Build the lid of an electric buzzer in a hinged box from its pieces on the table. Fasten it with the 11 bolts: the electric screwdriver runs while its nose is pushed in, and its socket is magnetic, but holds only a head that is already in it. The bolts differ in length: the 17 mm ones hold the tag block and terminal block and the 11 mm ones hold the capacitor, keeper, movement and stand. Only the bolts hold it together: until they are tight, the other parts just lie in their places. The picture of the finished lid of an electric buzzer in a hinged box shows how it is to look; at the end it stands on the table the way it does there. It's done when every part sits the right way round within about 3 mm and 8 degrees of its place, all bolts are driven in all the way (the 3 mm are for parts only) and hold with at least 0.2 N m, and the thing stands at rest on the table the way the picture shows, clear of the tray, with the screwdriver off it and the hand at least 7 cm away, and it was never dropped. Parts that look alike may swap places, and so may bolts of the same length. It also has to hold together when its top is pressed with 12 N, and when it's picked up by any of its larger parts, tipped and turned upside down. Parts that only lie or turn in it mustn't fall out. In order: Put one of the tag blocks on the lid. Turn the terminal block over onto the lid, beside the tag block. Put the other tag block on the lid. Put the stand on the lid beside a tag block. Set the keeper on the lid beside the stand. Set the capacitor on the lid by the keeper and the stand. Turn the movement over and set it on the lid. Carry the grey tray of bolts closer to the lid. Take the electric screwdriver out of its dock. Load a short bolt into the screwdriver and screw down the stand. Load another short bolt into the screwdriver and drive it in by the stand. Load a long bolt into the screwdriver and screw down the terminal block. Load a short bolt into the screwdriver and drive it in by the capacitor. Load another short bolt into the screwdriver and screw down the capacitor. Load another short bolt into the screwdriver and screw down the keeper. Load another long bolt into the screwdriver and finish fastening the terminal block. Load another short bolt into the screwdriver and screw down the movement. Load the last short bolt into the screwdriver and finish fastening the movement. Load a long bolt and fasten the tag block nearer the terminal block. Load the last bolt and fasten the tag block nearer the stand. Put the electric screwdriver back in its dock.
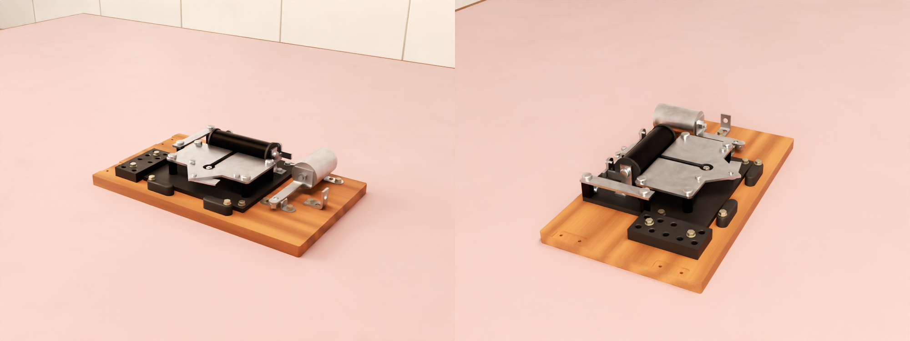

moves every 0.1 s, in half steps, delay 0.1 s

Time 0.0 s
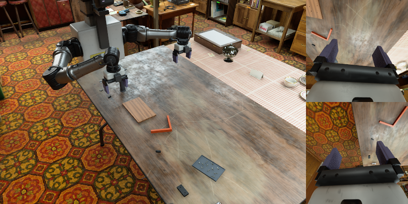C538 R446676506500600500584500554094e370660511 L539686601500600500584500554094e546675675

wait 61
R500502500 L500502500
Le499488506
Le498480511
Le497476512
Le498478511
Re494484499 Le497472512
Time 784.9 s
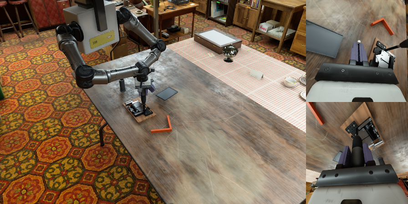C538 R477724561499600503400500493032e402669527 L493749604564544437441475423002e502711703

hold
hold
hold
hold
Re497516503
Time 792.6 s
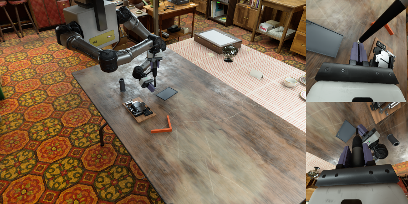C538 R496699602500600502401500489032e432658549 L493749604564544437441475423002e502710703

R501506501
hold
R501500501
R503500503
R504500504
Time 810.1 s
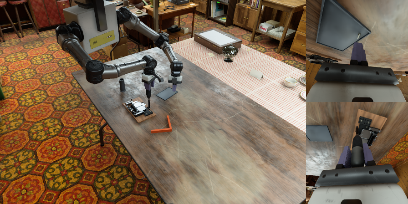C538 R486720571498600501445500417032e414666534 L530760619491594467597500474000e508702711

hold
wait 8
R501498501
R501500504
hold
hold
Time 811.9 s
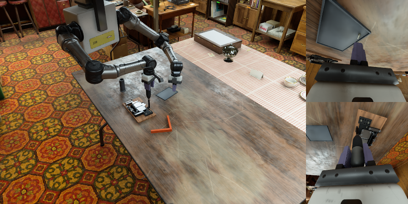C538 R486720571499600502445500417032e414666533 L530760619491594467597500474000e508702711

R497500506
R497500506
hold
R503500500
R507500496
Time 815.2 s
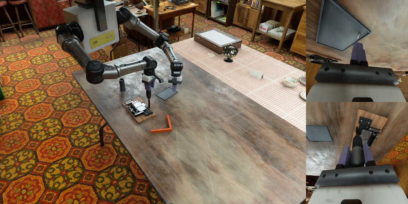C538 R487721571498600501445500417032e414667534 L530760619491594467597500474000e508702711

hold
hold
R499512501
L499506501
R499514501 L499516501
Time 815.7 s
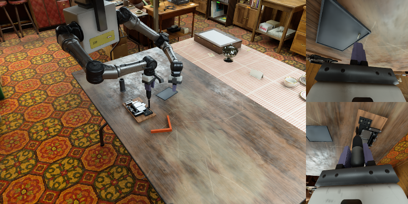C538 R487721571498600501445500417032e414667534 L530760619491594467597500474000e508702711

L499524501501500501500
L499524501
L496516504
L493508510
L488502514
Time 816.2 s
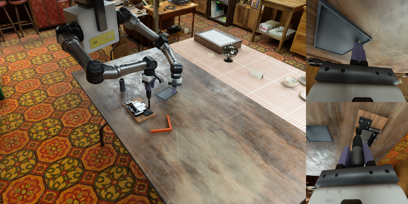C538 R487721571497600501445499417032e415667534 L529765619491594467597500474000e507703710

L485502517
L484502518
R497512500 L487500518500500500514
L490494512500500500510
L496484504
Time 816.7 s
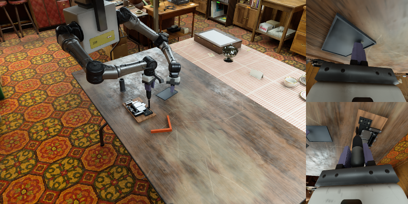C538 R487721571498600501445500417032e415667534 L526765623491594467597500474000e507703714

R499512501 L500478500
L503478500
R499514501 L500484500
hold
hold
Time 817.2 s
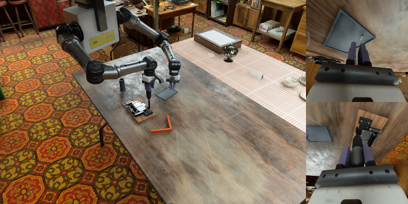C538 R487722571497600501445500417032e414667534 L526760623491594467597500474010e508701716

hold
hold
hold
hold
hold
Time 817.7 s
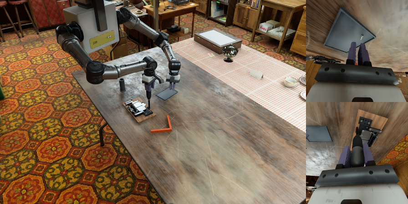C538 R487722571497600501445500417032e415667535 L526760623491594467597500474010e508701715

hold
R497514500
hold
hold
hold
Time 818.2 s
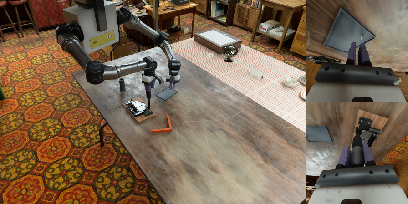C538 R487722571498600501445500417032e414667534 L526760623491594467597500474010e508701715

R499512501
hold
R499512501
R499514501
hold
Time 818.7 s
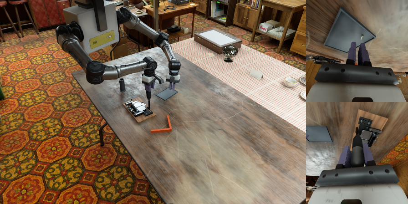C538 R487722571497600501445500417032e414667535 L526760623491594467597500474010e508701715

hold
hold
hold
hold
hold
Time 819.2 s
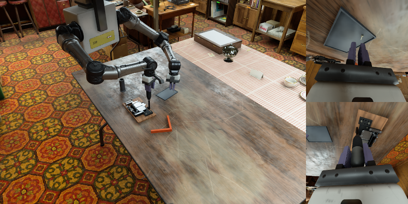C538 R487722571497600501445499417032e415668535 L526760623491594467597500474010e508701715

hold
hold
hold
L503502500500496500500
L509504495500492500500
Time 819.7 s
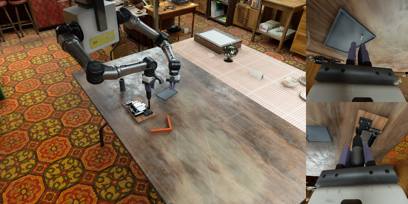C538 R487722571497600501445499417032e415668535 L526760623491594467597500474010e508701715

L509506492500492500500
L507504493500492500500
L506504497
hold
hold
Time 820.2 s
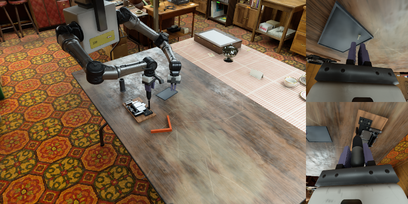C538 R487722571497600501445499417032e415668535 L528761621493594467598500480010e507702714

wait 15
L499504501
L499516501
L499524501
L499522501
L500516500
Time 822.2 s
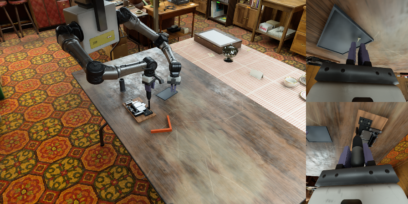C538 R487722571497600501445499417032e415668535 L528764621493594467598500480010e507703713

L499510501
L499506501
L500504503501500501490
hold
hold
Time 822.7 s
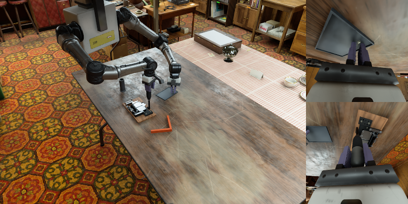C538 R487722571497600501445499417032e415668535 L528766621493594467598500480010e506704712

hold
hold
hold
hold
hold
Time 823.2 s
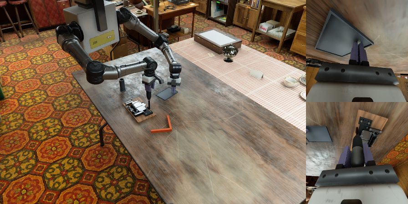C538 R487722571497600501445499417032e415668535 L528766621493594467598500480002e506704712

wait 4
L497502503
L496482501
L497458500
L501444499
L501448501499502499500
L499468501497516494500
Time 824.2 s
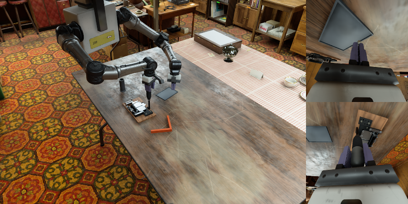C538 R487722571497600501445499417032e415668535 L528758621493594467598500480002e508701714

L499488501498534489500
L497500500498558480500
L499500501495576472500
L500500503494586470500
L501500501494588470500
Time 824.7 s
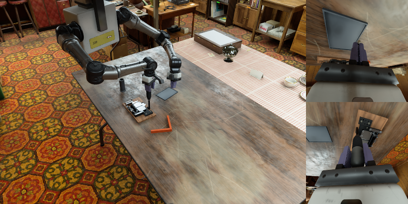C538 R487722571497600501445499417032e415668535 L528755621493594467577484439002e511698715

L500502500493588469500
L499502501494588467500
L499502501494588467500
L500500500494588470500
L500500500494590470500
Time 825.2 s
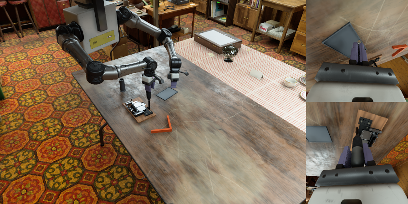C538 R487722571497600501445499417032e415668535 L528755622494594467504467406002e514693715

L499500501493588469500
L499500501494572473500
L499500501496552479500
L487498495494526481500
L471498486488504478500
